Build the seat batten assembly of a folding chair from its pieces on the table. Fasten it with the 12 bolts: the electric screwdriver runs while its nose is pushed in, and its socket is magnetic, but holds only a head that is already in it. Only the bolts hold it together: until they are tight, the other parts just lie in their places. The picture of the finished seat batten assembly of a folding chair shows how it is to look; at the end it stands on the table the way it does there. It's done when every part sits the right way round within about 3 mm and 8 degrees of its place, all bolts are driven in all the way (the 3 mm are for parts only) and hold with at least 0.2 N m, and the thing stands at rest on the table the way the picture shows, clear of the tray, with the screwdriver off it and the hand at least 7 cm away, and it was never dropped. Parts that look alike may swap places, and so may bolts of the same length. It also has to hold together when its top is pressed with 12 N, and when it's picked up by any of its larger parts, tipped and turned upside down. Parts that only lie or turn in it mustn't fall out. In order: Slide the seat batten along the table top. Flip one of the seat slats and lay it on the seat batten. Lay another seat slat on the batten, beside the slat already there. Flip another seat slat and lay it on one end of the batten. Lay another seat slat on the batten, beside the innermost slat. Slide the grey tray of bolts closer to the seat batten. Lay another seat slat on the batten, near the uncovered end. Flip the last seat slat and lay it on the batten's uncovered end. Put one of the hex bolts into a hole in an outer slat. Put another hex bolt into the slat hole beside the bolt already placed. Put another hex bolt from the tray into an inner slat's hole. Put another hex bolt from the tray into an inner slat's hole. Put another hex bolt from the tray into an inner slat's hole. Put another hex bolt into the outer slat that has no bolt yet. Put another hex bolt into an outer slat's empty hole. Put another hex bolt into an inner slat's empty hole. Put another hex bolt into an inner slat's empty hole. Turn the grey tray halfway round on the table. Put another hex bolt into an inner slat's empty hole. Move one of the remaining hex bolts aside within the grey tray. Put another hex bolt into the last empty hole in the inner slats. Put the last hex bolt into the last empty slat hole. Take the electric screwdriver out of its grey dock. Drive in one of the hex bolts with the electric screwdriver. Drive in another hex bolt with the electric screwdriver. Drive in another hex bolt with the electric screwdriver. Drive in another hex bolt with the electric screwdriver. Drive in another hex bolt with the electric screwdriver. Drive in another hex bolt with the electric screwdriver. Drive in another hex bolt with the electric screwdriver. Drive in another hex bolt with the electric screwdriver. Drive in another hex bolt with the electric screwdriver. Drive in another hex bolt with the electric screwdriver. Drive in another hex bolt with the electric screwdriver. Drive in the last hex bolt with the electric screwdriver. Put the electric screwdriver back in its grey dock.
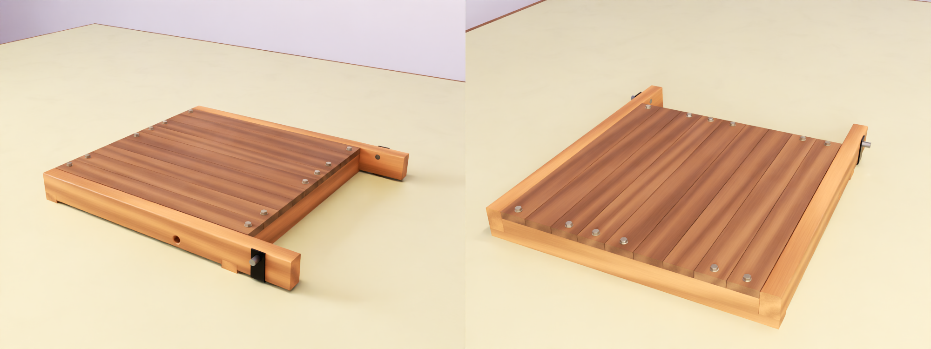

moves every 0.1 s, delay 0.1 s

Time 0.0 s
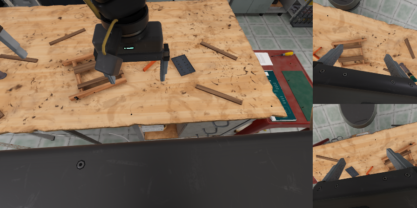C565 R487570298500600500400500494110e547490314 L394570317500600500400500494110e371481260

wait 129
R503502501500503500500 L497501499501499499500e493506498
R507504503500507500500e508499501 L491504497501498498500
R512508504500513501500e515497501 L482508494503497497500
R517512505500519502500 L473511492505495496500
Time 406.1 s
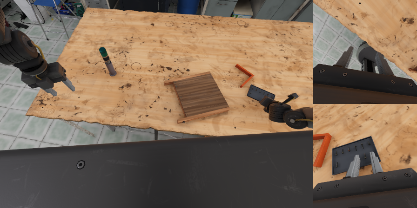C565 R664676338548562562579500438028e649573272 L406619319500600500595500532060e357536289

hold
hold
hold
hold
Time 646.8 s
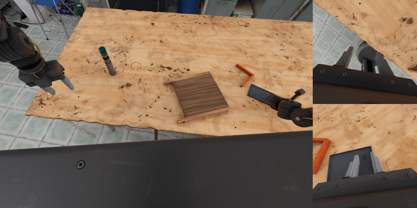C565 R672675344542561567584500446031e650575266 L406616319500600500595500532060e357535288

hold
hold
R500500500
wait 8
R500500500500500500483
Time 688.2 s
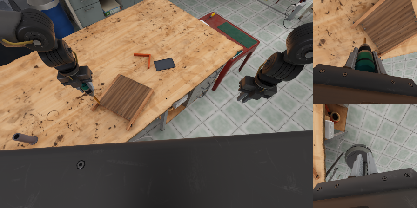C565 R594636317500600500594500467013e645546286 L420635331500600500598500519035e373539308

R490499508500497500500 L489499492500497500500 B500500446
R486499511500496500500 L486499489500497500500 B500500456
R484500513500496500500 L483500488500496500500 B500500466
R482500515500496499500 L481500486500495500500 B500500479
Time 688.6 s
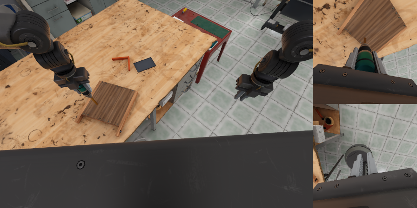C565 R591636321499600500596501471013e641546294 L416634328500600500597500522035e367539302

R480499516500495499500 L479499484500495500500e482498480 B500500491
R479499516500494500500e482496522 L479499482500495499500
R482499513500495500500 L483499485500495499500
R489499508 L490499490500497500500
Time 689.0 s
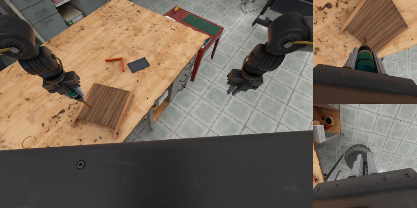C565 R584636327500600499597500477013e634546303 L408634322500600500596500529035e361539294

R495501503501499500500 L496500494
hold
hold
hold
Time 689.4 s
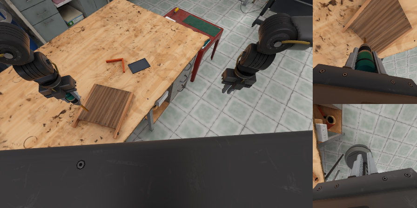C565 R581638329500600500598500479013e632546306 L406636319500600500595500531035e358540292

hold
hold
hold
hold
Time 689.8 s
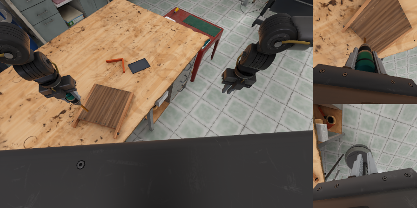C565 R581637329500600500598500479013e632546306 L406636319500600500595500531035e359540292

hold
hold
hold
hold
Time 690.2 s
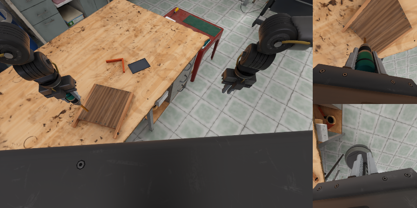C565 R581638329500600500598500479013e632546306 L406636319500600500595500531035e359540292

hold
hold
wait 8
R498501500 L502499501
R492502500501498501500e495496505 L506500505
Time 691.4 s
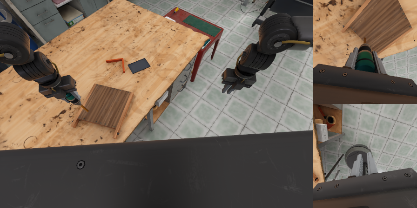C565 R581638329500600500598500479013e632546306 L406636319500600500595500531035e359540292

R484505501503495502500e491495509 L512501510500499500500
R473508502505492503500 L518501516
R463512503506489504500 L525503521500499500500
R452513503508487505500 L532504528500498500500
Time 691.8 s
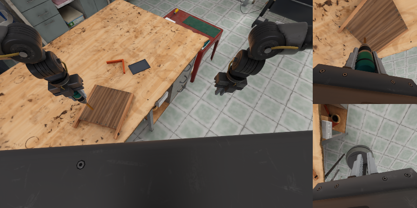C565 R570643330496600506599505490013e626550312 L413640326500600500595500532035e366542300

R445514503509485505500 L537505533
R443515503509485506500 L540505534500498500500
R445514504508485506500 L539505533500498500500
R447514503509485506500 L539505534501498500500
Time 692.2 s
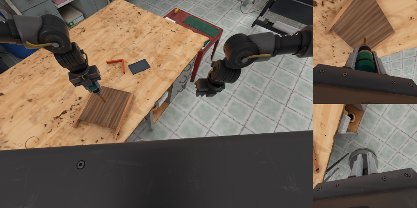C565 R550649331487598515599511509013e617556318 L427642337500600499594500535035e378544310

R447515503509484506500e470524515 L540504534501498500500
R446517502509485506500 L540505533501498500500e545506522
R446518503509485506500 L537506531500498500500
R445517502509485506500 L533507529501498500500
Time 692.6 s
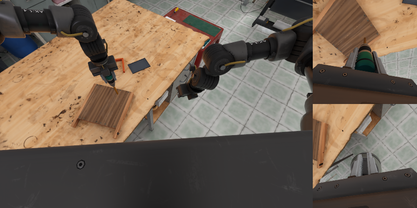C565 R527654333476594523593516533013e603564325 L443643352500600499593500538035e396546321

R446518500509485506500 L527511522
R447515500509485506500e474527502 L518511516501499500500
R447514501509485506500 L510510509
R446513502510484506500 L504508504
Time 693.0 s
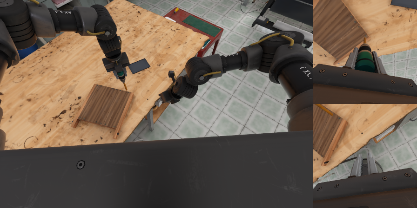C565 R502661334461588528581518557013e588578327 L454648361500600500592500540035e412550326

R445513503510484506500 L501506501
R447515502509485506500e471521498
R446516501509485506500
R446515500509484506500
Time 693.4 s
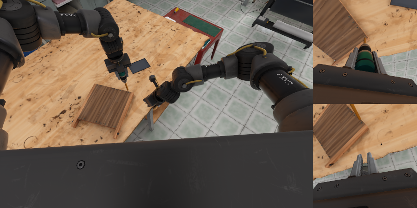C565 R479667335448580529565515575013e574587326 L454649361500600500592500540035e413551326

R446514500509484506500
R445515500509485507500
R445516500509485507496
R446516500509485506500
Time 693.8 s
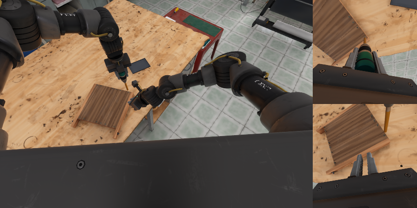C565 R459673335437573526548510587013e563593324 L454649361500600500592500540035e413551326

R451516500509486505487
R459517501508488505500
R470517502506491504500
R481518501503494502500
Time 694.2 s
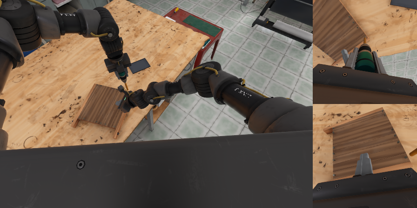C565 R440680335428566521530502595000e545599319 L454649361500600500592500540035e413551326

R491516501502497501500
R497513500
R500509501
hold
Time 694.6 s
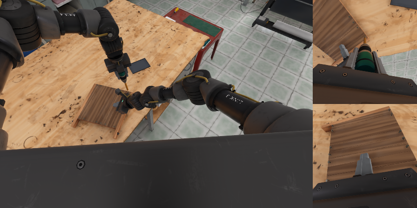C565 R435686335426564520526500597000e537604313 L454649361500600500592500540035e413551326

hold
hold
R500500500
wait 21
R501502500
R501505500
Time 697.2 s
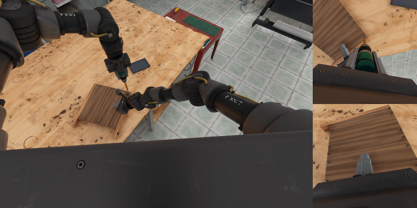C565 R436687336426564520526500596000e537604313 L454649361500600500592500540035e413551326

R500506499
R500506499
R501506500
R502505501
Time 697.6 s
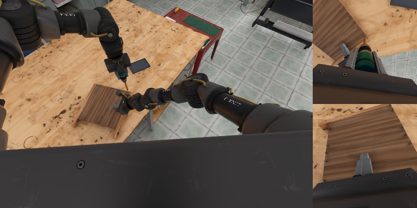C565 R436689336426564520526500596000e536606311 L454649361500600500592500540035e413551326

R501506501
R500500500
R501500499
hold
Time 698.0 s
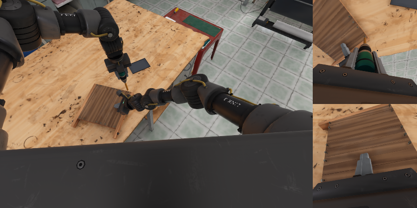C565 R436689336426564520526500596000e536606311 L454649361500600500592500540035e413551326

hold
hold
hold
R501502500
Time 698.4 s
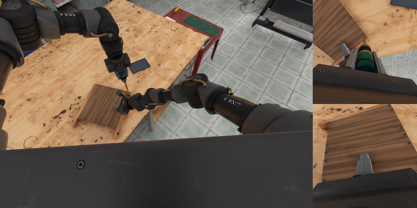C565 R436689336426564520526500596000e536606311 L454649361500600500592500540035e413551326

R501506501
R501508500
hold
hold
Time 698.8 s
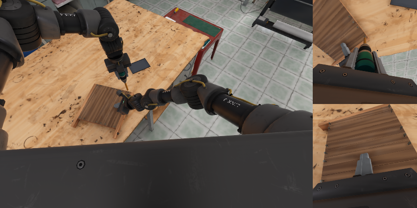C565 R435689336425563520526500596000e536607311 L454649361500600500592500540035e412551327

hold
hold
hold
hold
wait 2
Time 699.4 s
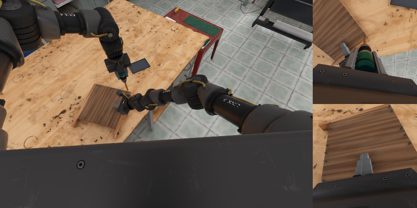C565 R435689336425563520526500596000e536607311 L454649361500600500592500540035e413551327

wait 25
L499502501
L497505502499500499500
L497508503
L498507503
